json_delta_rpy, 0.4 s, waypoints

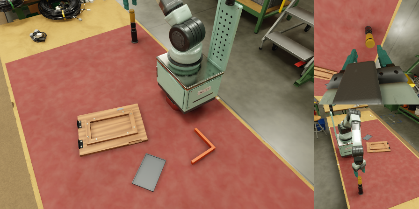R -10 -607 1027, 0 0 -100, -93 -38 0, 61. Camera 552 655 1690, -33 -57 -76, -86 51 -1

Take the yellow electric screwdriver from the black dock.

{"arm": {"position": {"x": -9.8, "y": -11.8, "z": 3.6}, "rotation": {"roll": 0.2, "pitch": 0.2, "yaw": -3.9}, "grip": 0.69}}
